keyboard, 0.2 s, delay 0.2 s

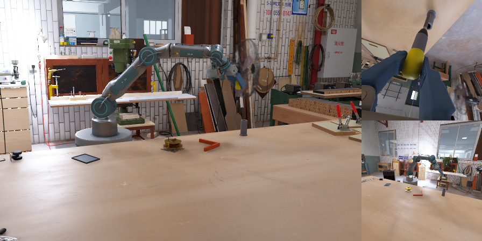R 338 230 2003, 57 75 33, -54 5 84, 33. Base. Camera 534, 0 22 98, 100 -1 0

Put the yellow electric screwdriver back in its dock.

> d17 f14 w12 e1 l1 x33
